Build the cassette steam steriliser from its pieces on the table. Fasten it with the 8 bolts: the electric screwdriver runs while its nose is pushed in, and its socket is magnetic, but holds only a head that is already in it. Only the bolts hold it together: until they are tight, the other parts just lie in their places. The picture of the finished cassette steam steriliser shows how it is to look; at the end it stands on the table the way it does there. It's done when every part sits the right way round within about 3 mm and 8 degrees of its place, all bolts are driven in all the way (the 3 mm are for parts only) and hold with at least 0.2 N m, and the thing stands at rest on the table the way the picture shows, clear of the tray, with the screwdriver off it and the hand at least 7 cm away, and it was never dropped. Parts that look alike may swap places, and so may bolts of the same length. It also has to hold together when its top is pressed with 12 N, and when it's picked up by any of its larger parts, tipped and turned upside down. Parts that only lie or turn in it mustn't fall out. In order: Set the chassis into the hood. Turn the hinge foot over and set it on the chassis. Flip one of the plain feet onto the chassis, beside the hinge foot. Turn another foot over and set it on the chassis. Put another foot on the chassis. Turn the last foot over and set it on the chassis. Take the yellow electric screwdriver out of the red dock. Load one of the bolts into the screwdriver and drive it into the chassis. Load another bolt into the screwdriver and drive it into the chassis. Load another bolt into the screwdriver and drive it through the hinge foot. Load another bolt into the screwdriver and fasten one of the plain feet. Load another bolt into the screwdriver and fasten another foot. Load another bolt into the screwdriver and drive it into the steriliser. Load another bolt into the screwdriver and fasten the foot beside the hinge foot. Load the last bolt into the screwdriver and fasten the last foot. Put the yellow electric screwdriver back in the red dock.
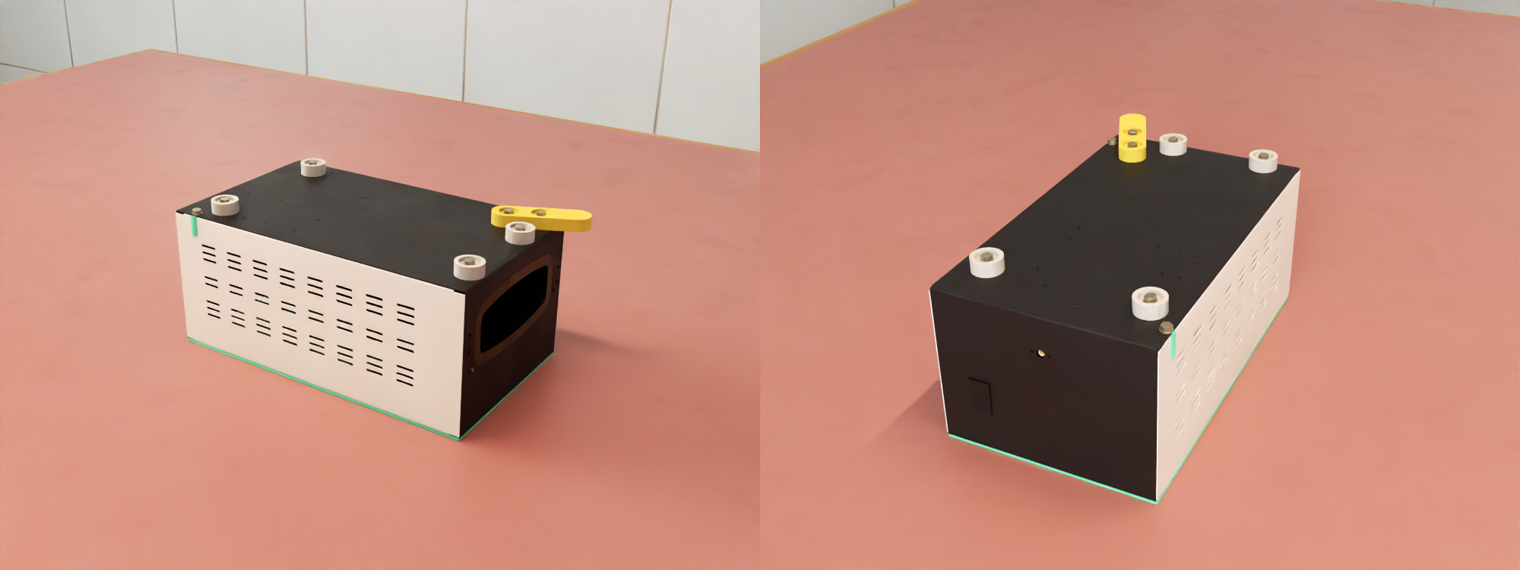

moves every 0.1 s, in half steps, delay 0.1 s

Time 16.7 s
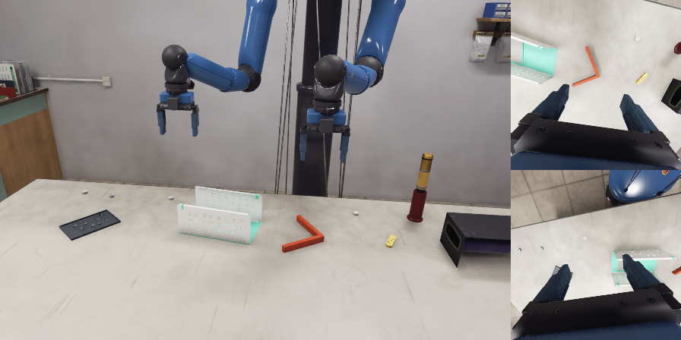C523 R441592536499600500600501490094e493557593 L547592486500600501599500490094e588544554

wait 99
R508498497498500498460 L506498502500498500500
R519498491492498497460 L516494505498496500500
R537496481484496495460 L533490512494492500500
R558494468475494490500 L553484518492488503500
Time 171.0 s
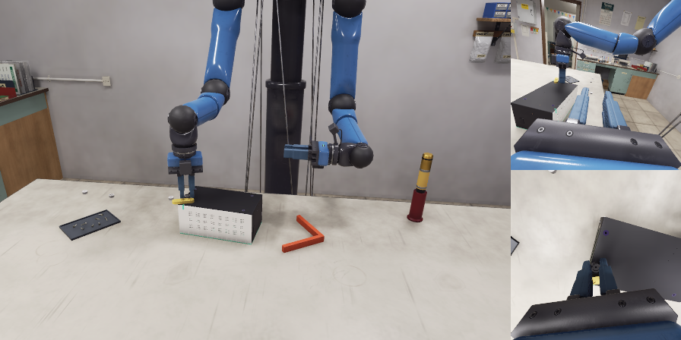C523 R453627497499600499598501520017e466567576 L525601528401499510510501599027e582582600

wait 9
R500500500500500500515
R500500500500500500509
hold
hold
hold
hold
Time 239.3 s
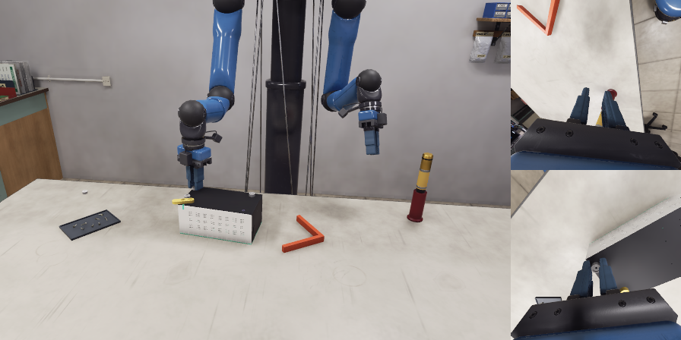C523 R457627512500600499583500445017e469576591 L595604531507590457557531576025e580582629

R502508500
R500500500
hold
hold
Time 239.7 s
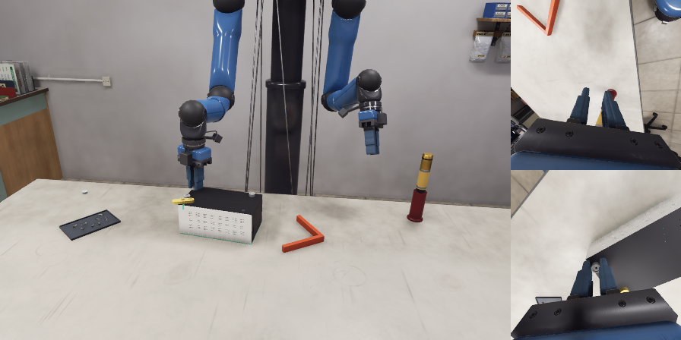C523 R457627512499600499583500445017e469576591 L595604531507590457557532576025e580582629

hold
hold
hold
hold
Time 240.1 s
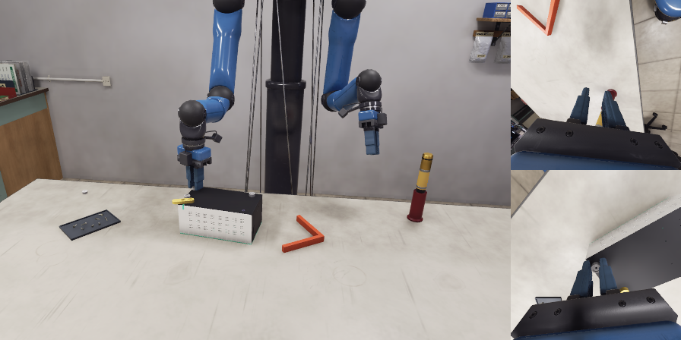C523 R457627512500600499583500445017e469576591 L595604531507590457557531576025e580582629

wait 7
R500500500500500500514
R502500500500500500509
hold
hold
hold
hold
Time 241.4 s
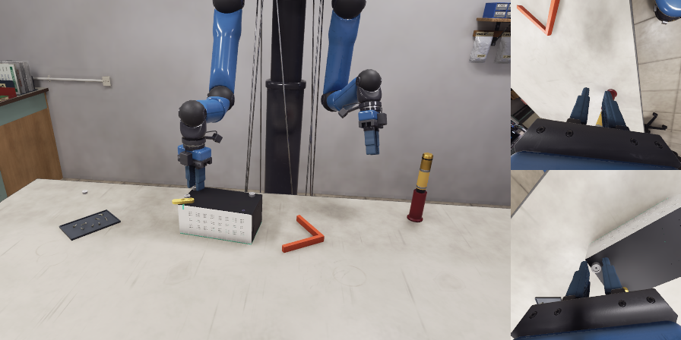C523 R457627512500600499583500445026e469576591 L595604531507590457557531576025e580582629

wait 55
R500496502
R500486502
R494478502500498500508
R482474507
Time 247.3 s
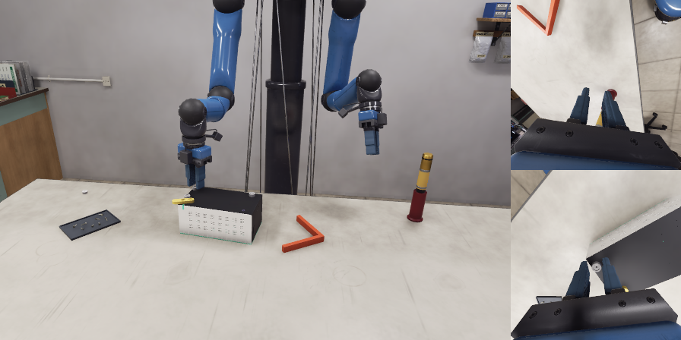C523 R457625512500600499583500445026e469576591 L595604531507590457557531576025e580582629

R465478518500494500500
R446492530500490500500
R427506539500488500500
R415520544500486500500
